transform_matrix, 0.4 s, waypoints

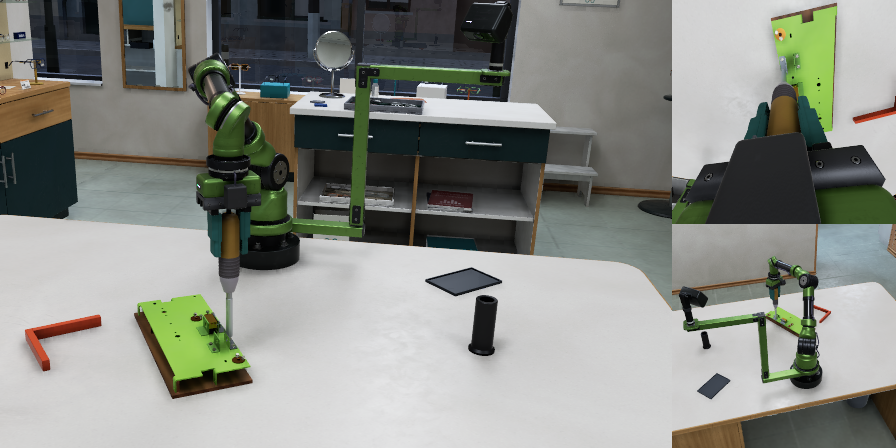R 492 48 204, 0 0 -100, 53 -85 0, 35. Camera 1586 345 612, -95 -10 -31, -12 99 4
matrix: 0.847 0.532 0.001 0.492 0.532 -0.847 0.001 0.048 0.001 0.000 -1.000 0.204; gripper: 0.035

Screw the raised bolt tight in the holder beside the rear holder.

matrix: 0.848 0.530 0.001 0.493 0.530 -0.848 0.003 0.048 0.002 -0.002 -1.000 0.202; gripper: 0.000
